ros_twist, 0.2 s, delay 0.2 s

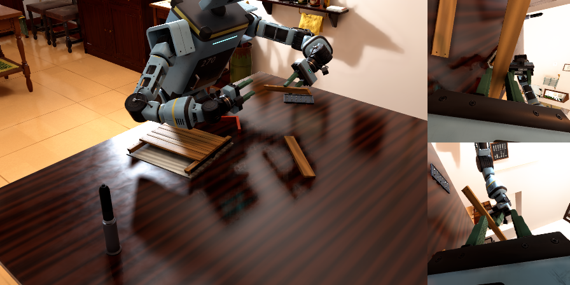R 474 -189 227, 17 95 25, -5 -25 97, 48. L 586 -76 220, -16 -86 -48, -42 -39 82, 28. Base. Camera 1471 -1511 920, -58 64 -50, 74 67 0

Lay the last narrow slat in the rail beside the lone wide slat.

right_twist: {linear: {x: 0.000, y: 0.000, z: 0.000}, angular: {x: 0.00, y: 0.00, z: 0.00}}
right_gripper: {position: 0.048}
left_twist: {linear: {x: -0.020, y: -0.074, z: 0.047}, angular: {x: -0.28, y: 0.57, z: 0.18}}
left_gripper: {position: 0.022}
cmd_vel: {linear: {x: 0.000, y: 0.000}, angular: {z: 0.00}}
